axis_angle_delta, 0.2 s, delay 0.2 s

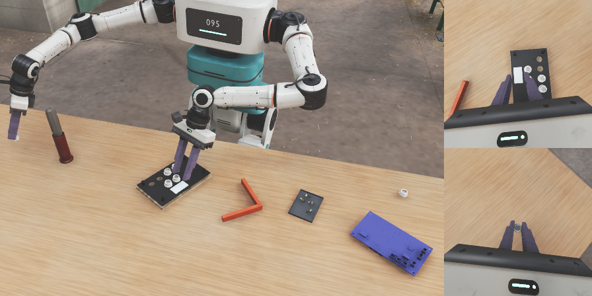R 606 -548 99, 30 -30 -90, -70 -71 0, 19. L 513 60 75, 36 -15 -92, -27 -96 5, 35. Base. Camera 1254 525 893, -71 -31 -64, -41 91 1

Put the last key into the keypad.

right position: -0.7 4.0 9.0; rotation: 0.12 0.22 0.97 8.3; gripper: 0.0
left position: -4.0 9.7 0.3; rotation: -0.11 0.36 0.93 22.2
base: 0.0 0.0 0.0
